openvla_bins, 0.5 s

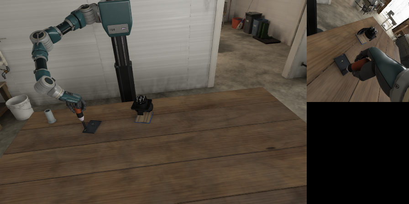R -426 45 1067, 7 83 56, 94 -25 25, 26, tips 15 25 124, 24 66 125, 7 66 125, -10 43 56, -22 42 51. Base. Camera 761, -6 -83 -56

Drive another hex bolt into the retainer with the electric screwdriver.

127 125 126 130 167 155 29 129 128 128 128 128 128 128 128 128 128 128 128 128 128 128 128 128 128
